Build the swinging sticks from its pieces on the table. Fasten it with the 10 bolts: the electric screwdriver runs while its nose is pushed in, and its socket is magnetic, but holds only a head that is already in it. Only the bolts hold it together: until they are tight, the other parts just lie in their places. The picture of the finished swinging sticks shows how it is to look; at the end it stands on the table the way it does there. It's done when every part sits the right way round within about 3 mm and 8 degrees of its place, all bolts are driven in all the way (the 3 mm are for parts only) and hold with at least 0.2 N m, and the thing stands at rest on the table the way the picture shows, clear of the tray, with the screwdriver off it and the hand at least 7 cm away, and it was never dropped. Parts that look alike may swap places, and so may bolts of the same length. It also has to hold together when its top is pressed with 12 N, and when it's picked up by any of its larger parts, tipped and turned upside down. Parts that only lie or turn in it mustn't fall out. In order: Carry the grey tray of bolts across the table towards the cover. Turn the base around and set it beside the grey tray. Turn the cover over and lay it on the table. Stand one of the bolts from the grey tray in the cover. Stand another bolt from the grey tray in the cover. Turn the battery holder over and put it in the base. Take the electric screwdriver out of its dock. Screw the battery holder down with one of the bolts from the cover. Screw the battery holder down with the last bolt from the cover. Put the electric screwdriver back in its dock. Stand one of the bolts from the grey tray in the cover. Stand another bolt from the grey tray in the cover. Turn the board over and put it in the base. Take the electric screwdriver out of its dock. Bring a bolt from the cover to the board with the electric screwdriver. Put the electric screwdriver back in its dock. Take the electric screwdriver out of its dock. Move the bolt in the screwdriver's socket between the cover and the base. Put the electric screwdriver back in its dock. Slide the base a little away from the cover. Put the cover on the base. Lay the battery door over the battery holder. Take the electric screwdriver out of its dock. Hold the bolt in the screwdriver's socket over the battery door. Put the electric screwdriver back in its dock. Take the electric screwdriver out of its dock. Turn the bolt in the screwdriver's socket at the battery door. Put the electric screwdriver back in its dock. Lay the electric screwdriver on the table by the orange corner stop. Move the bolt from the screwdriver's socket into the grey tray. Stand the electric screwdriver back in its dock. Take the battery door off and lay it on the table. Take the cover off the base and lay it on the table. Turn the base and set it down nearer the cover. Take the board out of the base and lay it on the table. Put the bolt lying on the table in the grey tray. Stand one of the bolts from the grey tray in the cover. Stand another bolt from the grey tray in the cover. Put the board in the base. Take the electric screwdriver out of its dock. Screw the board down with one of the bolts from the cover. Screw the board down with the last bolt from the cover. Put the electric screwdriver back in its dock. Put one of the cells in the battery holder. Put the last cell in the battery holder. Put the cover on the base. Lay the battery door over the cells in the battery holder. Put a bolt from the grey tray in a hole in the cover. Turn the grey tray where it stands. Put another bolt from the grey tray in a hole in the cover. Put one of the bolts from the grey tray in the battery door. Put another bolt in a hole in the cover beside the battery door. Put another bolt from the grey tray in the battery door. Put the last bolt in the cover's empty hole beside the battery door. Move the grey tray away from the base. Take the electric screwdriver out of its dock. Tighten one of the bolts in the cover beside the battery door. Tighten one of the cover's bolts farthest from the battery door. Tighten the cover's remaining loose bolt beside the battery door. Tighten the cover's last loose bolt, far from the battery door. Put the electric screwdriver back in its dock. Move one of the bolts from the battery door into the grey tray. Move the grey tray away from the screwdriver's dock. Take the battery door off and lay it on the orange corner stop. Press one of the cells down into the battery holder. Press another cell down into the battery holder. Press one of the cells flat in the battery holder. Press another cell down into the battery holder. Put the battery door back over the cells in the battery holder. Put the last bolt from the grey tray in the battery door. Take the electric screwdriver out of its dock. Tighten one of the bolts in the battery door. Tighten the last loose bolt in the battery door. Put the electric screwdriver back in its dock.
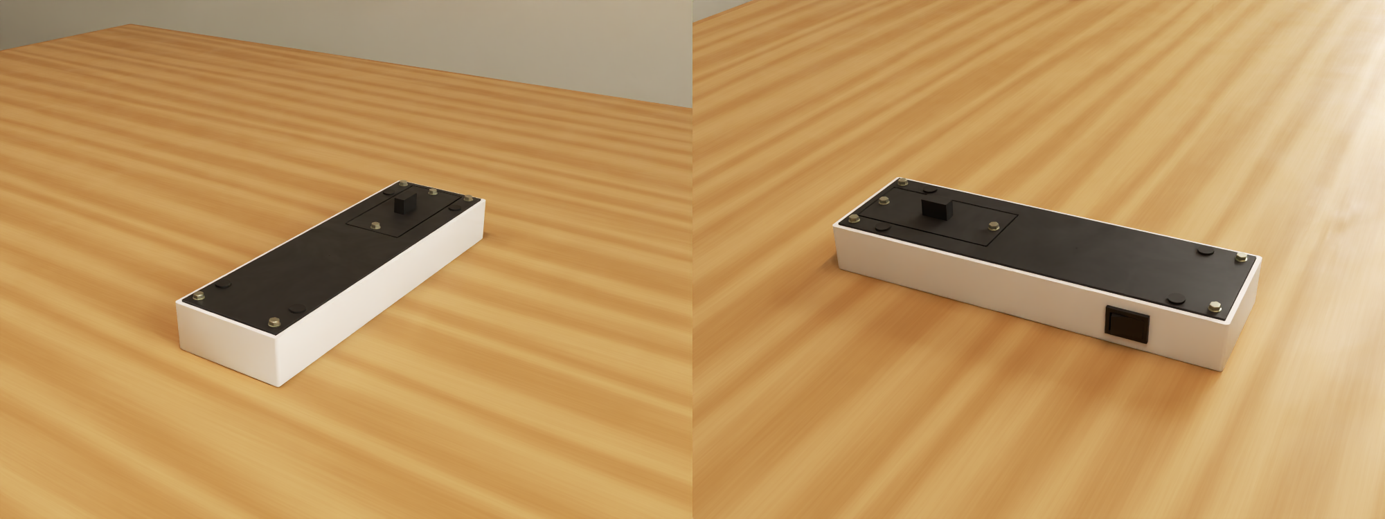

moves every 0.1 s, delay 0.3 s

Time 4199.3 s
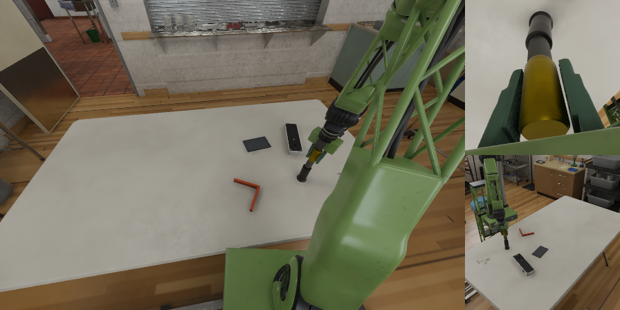C548 R587649379488599496568505427035e577480336 E502548

hold
hold
hold
hold
hold
